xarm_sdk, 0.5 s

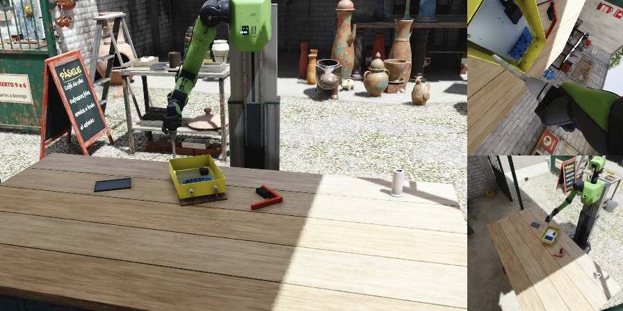R 519 -326 1012, 79 -59 -14, 57 80 -18, 0, tips 37 65 102, 20 35 72, 5 34 71, -9 30 67. Base. Camera 2273 178 1590, -92 -11 -37, -11 99 -3
arm.set_servo_cartesian([518.6, -326.5, 1011.7, -128.8, 76.7, -165.0])
arm.set_gripper_position(0)
arm.move_thumb(36.7, 65.2, 102.0)
arm.move_index(19.5, 35.1, 71.8)
arm.move_middle(5.4, 34.1, 71.0)
arm.move_ring(-8.8, 30.0, 66.9)
base.move(0.0, 0.0, 0.0)

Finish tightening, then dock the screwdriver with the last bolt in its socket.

arm.set_servo_cartesian([508.1, -324.8, 966.9, -130.6, 76.4, -166.4])
arm.move_thumb(33.7, 71.5, 98.2)
arm.move_index(21.6, 45.0, 53.8)
arm.move_middle(5.5, 42.1, 56.0)
arm.move_ring(-10.5, 42.1, 50.1)
